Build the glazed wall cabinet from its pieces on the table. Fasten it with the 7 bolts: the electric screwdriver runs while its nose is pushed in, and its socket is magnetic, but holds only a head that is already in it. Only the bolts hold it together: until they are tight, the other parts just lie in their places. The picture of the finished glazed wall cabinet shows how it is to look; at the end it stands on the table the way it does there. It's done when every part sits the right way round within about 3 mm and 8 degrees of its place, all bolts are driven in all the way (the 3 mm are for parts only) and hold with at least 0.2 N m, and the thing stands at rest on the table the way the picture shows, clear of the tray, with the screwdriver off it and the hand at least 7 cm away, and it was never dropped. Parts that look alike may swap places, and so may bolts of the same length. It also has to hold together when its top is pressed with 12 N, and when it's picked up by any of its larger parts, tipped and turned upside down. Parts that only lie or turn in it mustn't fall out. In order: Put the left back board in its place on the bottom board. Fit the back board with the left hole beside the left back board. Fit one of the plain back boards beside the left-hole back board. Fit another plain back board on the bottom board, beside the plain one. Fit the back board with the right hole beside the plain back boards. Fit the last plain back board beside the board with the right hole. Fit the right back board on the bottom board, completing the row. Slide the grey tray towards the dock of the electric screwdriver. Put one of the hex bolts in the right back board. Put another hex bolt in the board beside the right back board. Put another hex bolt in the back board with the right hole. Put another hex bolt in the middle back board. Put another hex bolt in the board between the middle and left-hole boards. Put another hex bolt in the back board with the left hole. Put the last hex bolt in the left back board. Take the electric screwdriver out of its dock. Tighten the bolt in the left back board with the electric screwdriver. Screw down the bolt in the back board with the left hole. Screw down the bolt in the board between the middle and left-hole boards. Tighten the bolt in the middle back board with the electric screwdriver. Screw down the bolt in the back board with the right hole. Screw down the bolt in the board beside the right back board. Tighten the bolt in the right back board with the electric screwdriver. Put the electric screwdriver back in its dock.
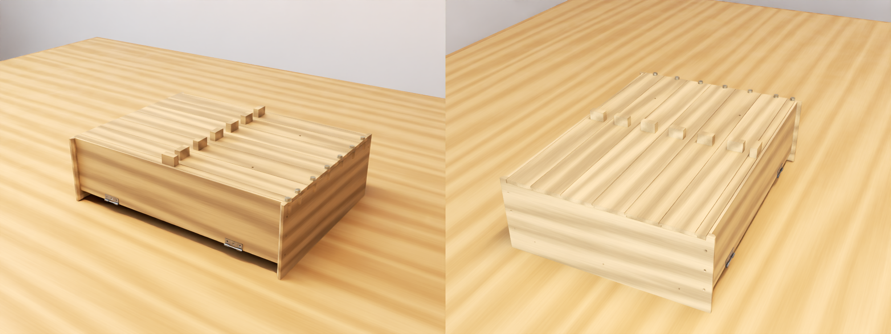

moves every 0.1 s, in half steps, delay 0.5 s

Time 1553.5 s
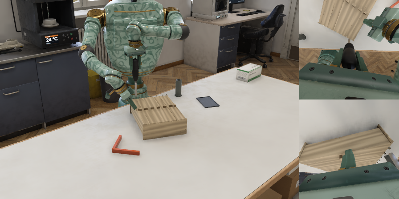C524 R482688632550586514475500597000e413625682 L482643664500600500413500451035e547598694

hold
hold
hold
hold
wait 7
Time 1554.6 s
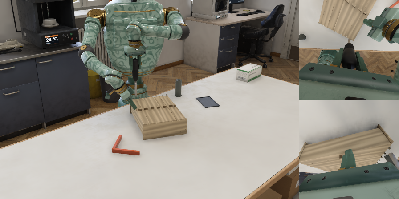C524 R482688632550586513475500597000e413625682 L482643664500600500413500451035e548598694

hold
hold
hold
hold
hold
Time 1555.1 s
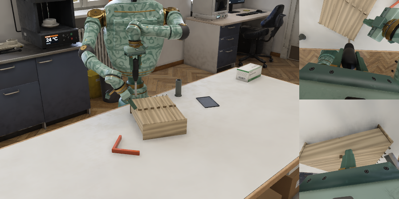C524 R482688632550586513475500597000e413625682 L482643664500600500413500451035e548598694

hold
hold
hold
hold
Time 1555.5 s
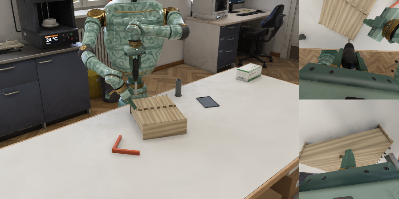C524 R482688632550586513475500597000e413625682 L482643664500600500413500451035e548598694

hold
hold
hold
hold
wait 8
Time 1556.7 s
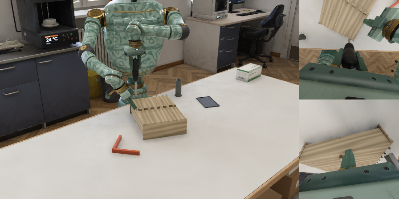C524 R482688632550586513475500597000e413625682 L482643664500600500413500451035e548598694

hold
hold
hold
hold
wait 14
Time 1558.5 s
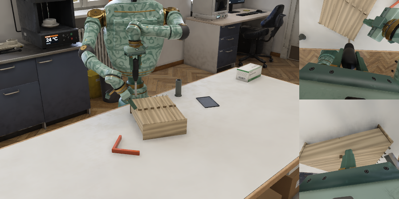C524 R482688632550586513475500597000e413625682 L482643664500600500413500451035e548598694

hold
hold
hold
hold
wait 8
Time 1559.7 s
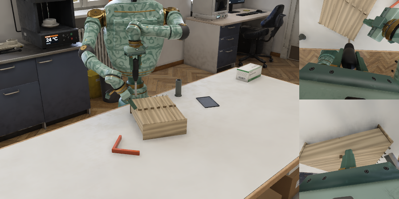C524 R482688632550586513475500597000e413625682 L482643664500600500413500451035e548598694

hold
hold
hold
hold
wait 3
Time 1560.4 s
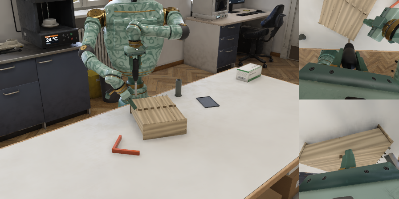C524 R482688632550586513475500597000e413625682 L482643664500600500413500451035e548598694

hold
hold
hold
hold
hold
